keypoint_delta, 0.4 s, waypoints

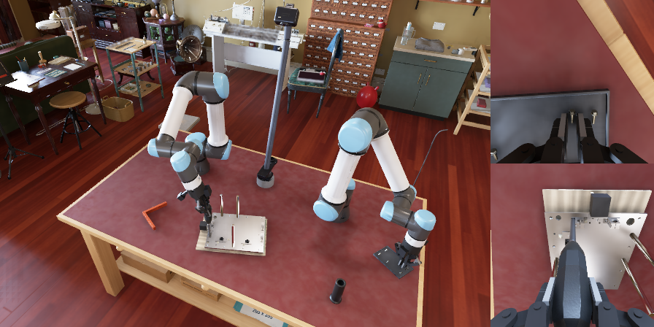R -147 1042 1023, 34 94 -3, 8 0 100, 32. L 721 1223 889, 0 100 -1, 45 0 -89, 9. Camera 1252, 1 61 79, 100 -2 0

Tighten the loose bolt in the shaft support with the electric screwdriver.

R500505500501500510500500490 L500501499498500506502500498
